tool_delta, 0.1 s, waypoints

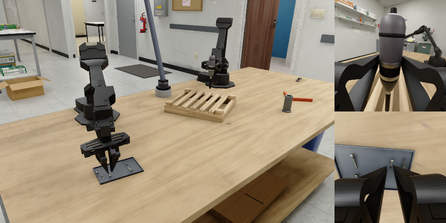R -190 487 708, 0 100 1, -80 0 -60, 12. L 250 310 1441, -33 -11 -94, -94 0 33, 35. Camera 512, 0 37 93, 100 0 0

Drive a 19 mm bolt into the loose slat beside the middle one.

R500500501500500500500 L500500500501500500490
